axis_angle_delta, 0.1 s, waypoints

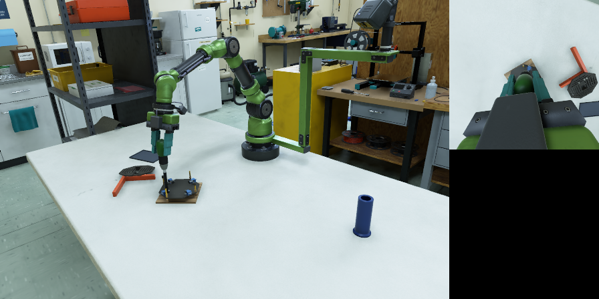R 514 65 196, 24 5 -97, 43 -90 6, 36. Camera 946 965 590, -56 -73 -38, -77 63 -6

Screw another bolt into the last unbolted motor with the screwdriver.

position: 0.0 0.0 -0.6; rotation: -0.72 -0.55 0.43 0.2; gripper: 0.0
